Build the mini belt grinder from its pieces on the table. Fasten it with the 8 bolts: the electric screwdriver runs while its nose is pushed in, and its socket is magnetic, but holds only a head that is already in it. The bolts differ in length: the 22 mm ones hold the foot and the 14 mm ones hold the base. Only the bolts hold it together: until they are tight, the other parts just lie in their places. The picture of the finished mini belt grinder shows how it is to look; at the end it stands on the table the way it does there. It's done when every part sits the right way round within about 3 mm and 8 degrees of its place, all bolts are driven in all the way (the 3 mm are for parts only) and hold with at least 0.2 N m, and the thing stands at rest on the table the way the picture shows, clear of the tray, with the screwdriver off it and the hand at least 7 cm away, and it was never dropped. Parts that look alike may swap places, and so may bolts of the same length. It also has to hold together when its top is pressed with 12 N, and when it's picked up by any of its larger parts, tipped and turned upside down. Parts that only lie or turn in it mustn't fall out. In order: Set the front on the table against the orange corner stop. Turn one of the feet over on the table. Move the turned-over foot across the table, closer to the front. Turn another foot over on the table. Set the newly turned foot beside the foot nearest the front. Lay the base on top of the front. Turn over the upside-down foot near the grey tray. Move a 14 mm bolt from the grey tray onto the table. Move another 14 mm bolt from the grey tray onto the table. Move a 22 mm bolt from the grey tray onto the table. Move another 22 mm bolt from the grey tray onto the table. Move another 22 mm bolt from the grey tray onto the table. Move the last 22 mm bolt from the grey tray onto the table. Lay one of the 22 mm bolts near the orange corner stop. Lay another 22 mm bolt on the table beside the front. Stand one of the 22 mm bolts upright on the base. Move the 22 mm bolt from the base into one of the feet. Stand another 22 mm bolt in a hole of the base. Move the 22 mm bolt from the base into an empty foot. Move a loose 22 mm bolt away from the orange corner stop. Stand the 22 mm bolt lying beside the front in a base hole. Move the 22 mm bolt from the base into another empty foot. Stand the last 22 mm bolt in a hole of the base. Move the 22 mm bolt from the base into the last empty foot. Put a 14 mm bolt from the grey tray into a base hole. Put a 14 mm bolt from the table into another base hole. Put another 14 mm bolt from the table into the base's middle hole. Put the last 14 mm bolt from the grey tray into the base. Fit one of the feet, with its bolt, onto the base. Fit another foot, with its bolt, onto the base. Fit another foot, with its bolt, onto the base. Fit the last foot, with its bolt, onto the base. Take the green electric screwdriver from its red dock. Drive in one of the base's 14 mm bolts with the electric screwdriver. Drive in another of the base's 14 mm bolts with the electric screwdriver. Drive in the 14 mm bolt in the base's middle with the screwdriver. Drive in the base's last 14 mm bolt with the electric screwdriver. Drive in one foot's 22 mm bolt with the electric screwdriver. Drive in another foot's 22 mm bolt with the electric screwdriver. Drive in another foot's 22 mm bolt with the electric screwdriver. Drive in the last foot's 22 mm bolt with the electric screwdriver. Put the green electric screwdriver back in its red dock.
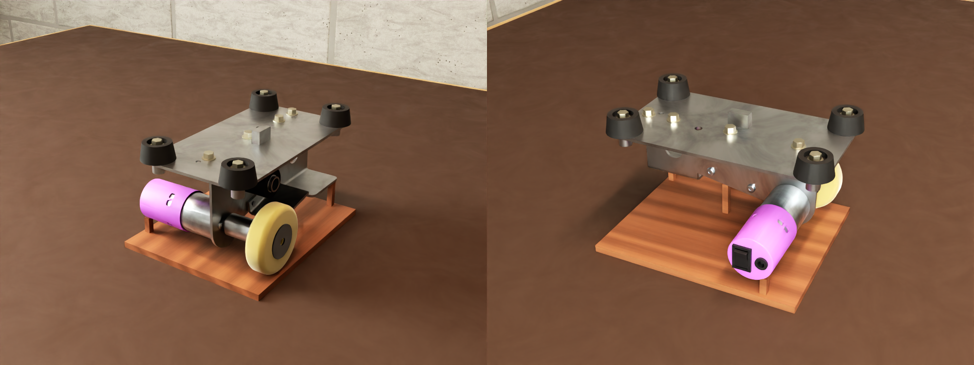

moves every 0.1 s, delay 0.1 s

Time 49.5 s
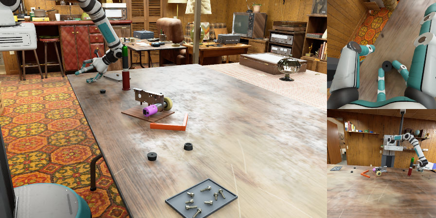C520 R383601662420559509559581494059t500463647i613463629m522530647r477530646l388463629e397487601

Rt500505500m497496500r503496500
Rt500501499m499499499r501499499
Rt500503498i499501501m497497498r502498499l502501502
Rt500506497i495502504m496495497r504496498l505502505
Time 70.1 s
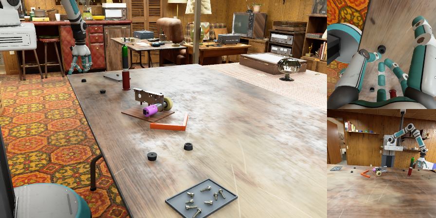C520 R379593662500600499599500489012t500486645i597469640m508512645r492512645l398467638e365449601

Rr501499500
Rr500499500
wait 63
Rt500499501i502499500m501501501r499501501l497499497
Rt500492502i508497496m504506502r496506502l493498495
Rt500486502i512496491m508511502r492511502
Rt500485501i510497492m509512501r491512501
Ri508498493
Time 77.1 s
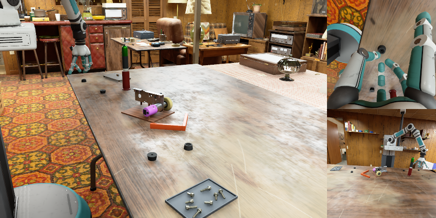C520 R379593662500600499599500489023t500480646i605466636m511516646r489515646l395466636e365449601

Ri508498493l496498497
Ri504499496r499502500l496498497
Ri502499498l496498496
Rl496499496
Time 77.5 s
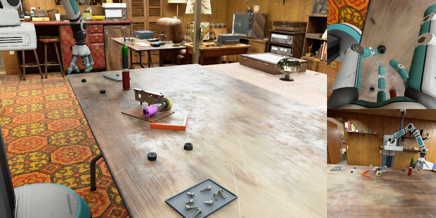C520 R379593662500600499599500489044t500470646i612464630m518524646r482524646l391464633e365449601

hold
Rl497499497
Rl496499496
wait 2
R499502499
R499507499
R499513499
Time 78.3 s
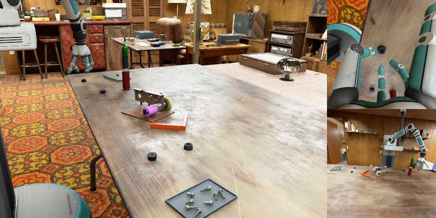C520 R379594662500600499599500489044t500470646i613463629m518524646r483524646l389464631e365450601

R499518500
R500520500
R500519498
R500514498
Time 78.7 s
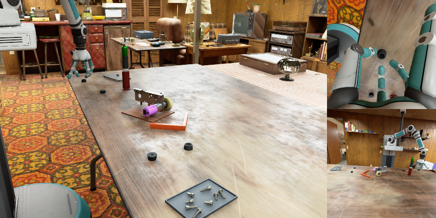C520 R379601662500600499599500489044t500470646i613463629m518524646r483524646l389464631e366455604

R500509499
R500505499
hold
hold
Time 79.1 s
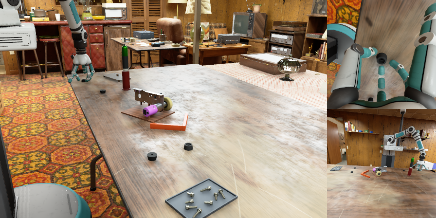C520 R379606662500600499599500489044t500470646i613463629m518524646r483524646l389464631e366459606

Rt500501500m499499500r501499500l498499498
Rt500504500m497497500r503496500
hold
Rt500504500m497496500r503496500
Rt500504500m498496500r503496500
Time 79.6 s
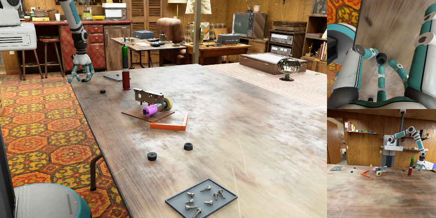C520 R379606662500600499599500489037t500473646i613463629m515522646r485521646l389464631e366459606

Rm498496500r503496500
Rt500504501m497496500r503496500
Rt500504501m497496500r503496500
Rt500504500m497496500r503496500
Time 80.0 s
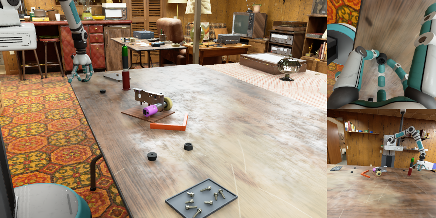C520 R379606662500600499599500489027t500478647i613463629m513517647r488516647l389464631e366459606

Rt500505500m497496500r503496500
Rt500502499m499499499r501499499
Rt500505497i498501502m498497497r503496497l501500500
Ri495502504l503501502
Rt500506497i494502505m497496498l504501503
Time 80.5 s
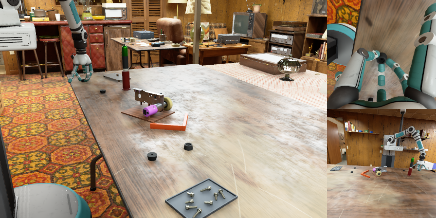C520 R379606662500600499599500489023t500480647i613463629m512516647r489515647l390464631e366459606

Ri494502505r503496498l502501502
Ri494502505
Rt500505498i494502505l499500499
Ri495501504
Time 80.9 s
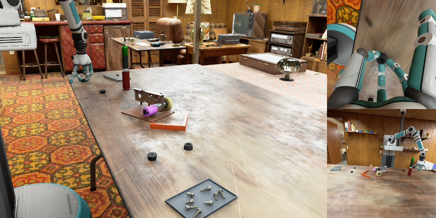C520 R379606662500600499599500489022t500480646i606466635m512516647r489515647l396466637e366459606

Ri497501502
Ri499500500l502501502
Ri501500499l504501503
Ri499500500l503501502
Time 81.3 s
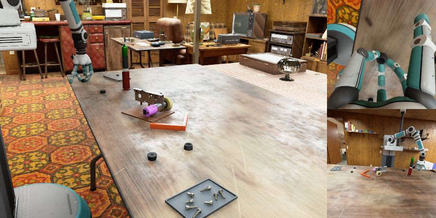C520 R379606662500600499599500489022t500480647i601467639m511515647r489515647l396466637e366459606

Ri497501502l500500499
Rl500500499
Rl502501501
Rl504501503
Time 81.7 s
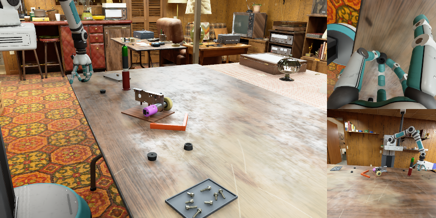C520 R379606662500600499599500489022t500480647i598468640m511515647r489515647l399467638e366459606

R499494499
R499488498
R503479494500502500500
R509472488500504500500
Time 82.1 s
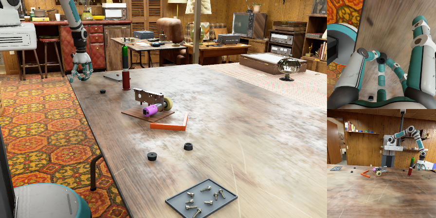C520 R379603661500600499599500489022t500480647i598468641m511515647r489515647l402468641e366457605

R515465481500507500500
R518463474500510500500
R520462471500511500500
R521464470500511500500
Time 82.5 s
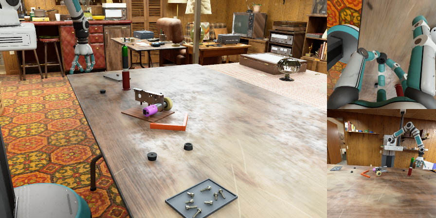C520 R386589653500600500597500477022t500480647i598468641m511515647r489515647l402468641e368445597

R522470467500512500500
R523478464499512500500r503495498
R526487461499512500500
R528493458499512500500
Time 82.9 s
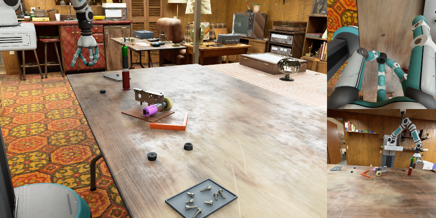C520 R396577639500600500592500461022t500480647i598468641m511515647r489515647l402468641e372433585

R528497457500511499500
R527500457500511499500
R526500458500511500500
R526499459499511500500
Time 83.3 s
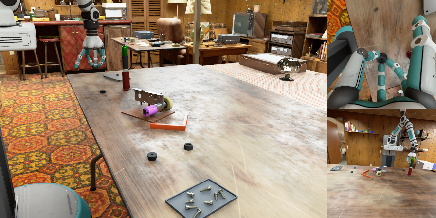C520 R408577621500600500584500445022t500480647i598468641m511515647r489514647l402468641e378428576

R529498459499511499500
R530499457499511499500
R530498457500511500500
R528498458500511500500
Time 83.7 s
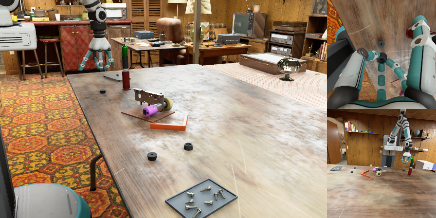C520 R419577606500600500575500434022t500480647i598468641m511515647r489514647l402468641e385426568

R528501458500512499500
R527506459499512499500t500505498
R525516461499512500500
R523525463500511500500
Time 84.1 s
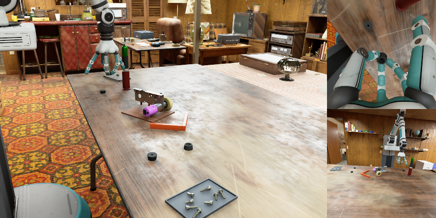C520 R433578587500600500561500420022t500480647i598468641m511515646r489514647l402468641e393425559

R521533467500511499500
R520536471500511499500
R518535474500510499500m497497498
R516532477499509499500
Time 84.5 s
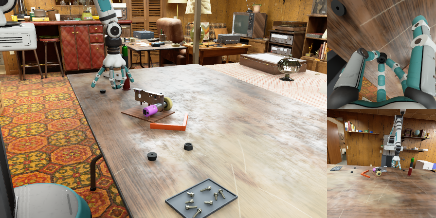C520 R443593573500600500546500411022t500480647i598468641m511515646r489514647l403468641e406435556

R510527484
R504522492500502500500r504496497
R501514497
R499508498
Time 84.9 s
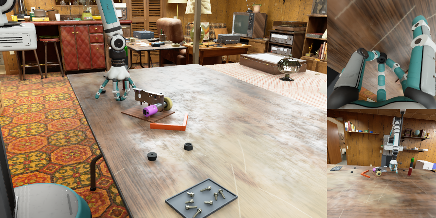C520 R447604568500600500541500409022t500480647i598468641m511515646r489514647l403468641e416445555

R499503499
R499501499t500504498m497497499r503496498
Rt500502499m499499499r501498499
Rt500499500m500500499r500501500
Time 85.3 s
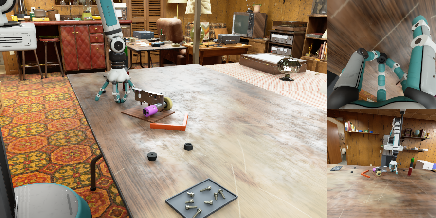C520 R447606568500600500540500409022t500480647i598468641m511515647r490514647l403468641e417447555

Rm500501500
Rt500499500m501501500r500501500
Rt500499500m501501500r499501500
Rt500498500m501502500r498502500
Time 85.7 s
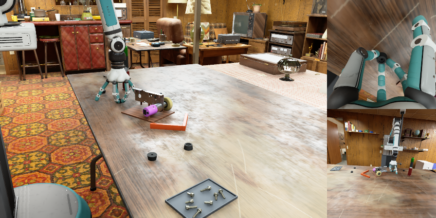C520 R447606568500600500540500409025t500478647i598468641m512516647r489516647l403468641e417447555

Rt500495500i503499498m503505500r496506500l496499498
Rt500492499i509497494m505507500r494508499l491497493
Ri511496491m505507500r494508499l490497493
Ri510497492r496505500l492497493
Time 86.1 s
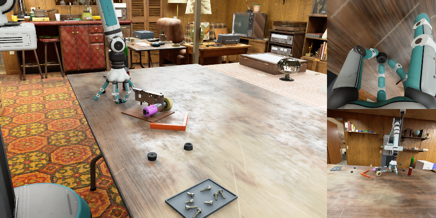C520 R447606568500600500540500409038t500472647i604466637m516521646r485521646l397466637e417447555

Rt500498500i504499496l492497493
Ri503499498l493498494
Rl494498494
Ri504499497l496499496
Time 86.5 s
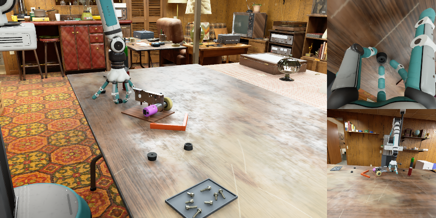C520 R447606568500600500540500409046t500469646i608465634m518525647r482525647l390464632e417447555

Ri504499496
Rl496499496
Ri503499497l496499496
Ri502499498
hold
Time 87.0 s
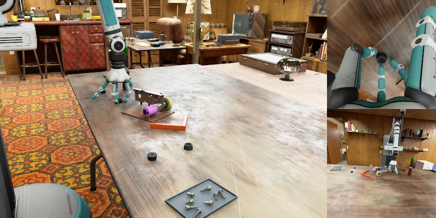C520 R447606568500600500540500409046t500469646i610465632m518525647r482525647l389464631e417447555

Ri504499496
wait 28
R499495499t500496500m502503500r497504500
R499489499t500493500m505506500r495506500
R496482503501498502500t500491500m506508500r494508500
R492476508501494506500
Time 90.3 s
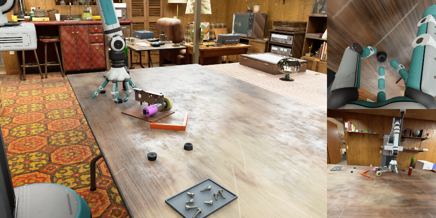C520 R447605568500600500540500409049t500467646i611464631m519526647r481526647l389464631e416445555

R487477518503488511500
R480483529506482517500
R474491536510480522500
R472497539515480524500
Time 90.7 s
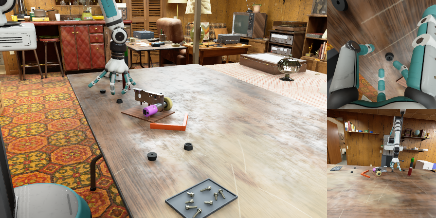C520 R440595575484599503554511417066t500459646i611464631m524533647r476533647l389464631e412441556

R472500539521481525500
R473501538525483525500
R476502534527487522500
R477503530527490519500
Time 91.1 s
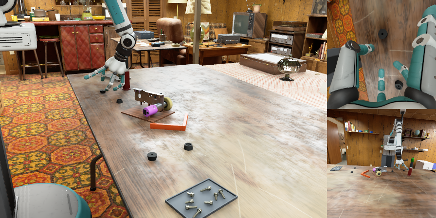C520 R428594593449584518564551442066t500459646i611464631m524533647r476533647l389464631e417451561

R481503524523493515500
R486502516517496510500
R492501508511498506500
R496500502
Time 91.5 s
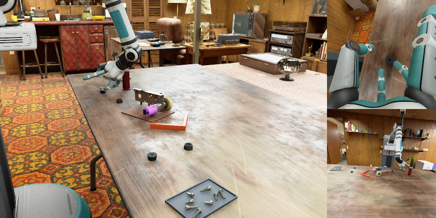C520 R419595604429562534555578471066t500459646i611464631m524533647r476533647l389464631e423464563

hold
hold
R500499499
hold
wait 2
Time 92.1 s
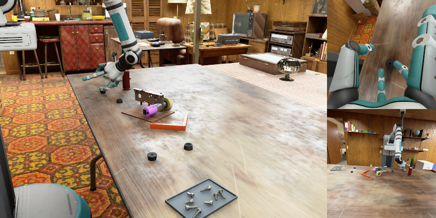C520 R418595605428559536553581474066t500459646i611464631m524533647r476533647l389464631e424466563

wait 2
R498502501
R496505503
R496508504
R497510503
R498509501
